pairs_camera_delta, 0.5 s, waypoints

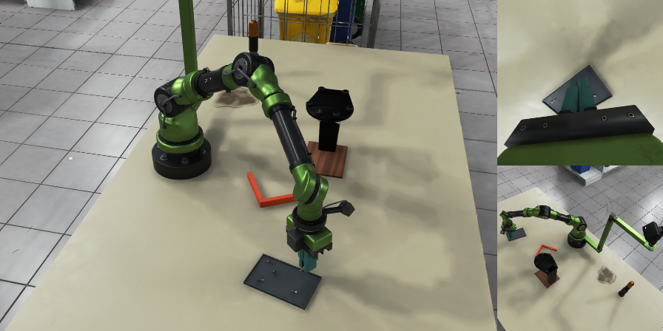R 130 215 1117, 5 77 63, 55 51 -66, 6. Camera 898, -1 -79 -61

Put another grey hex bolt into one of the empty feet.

position x=+4 y=-179 z=+48 rotation rx=+17.1 ry=+12.2 rz=-21.3 grip=-2
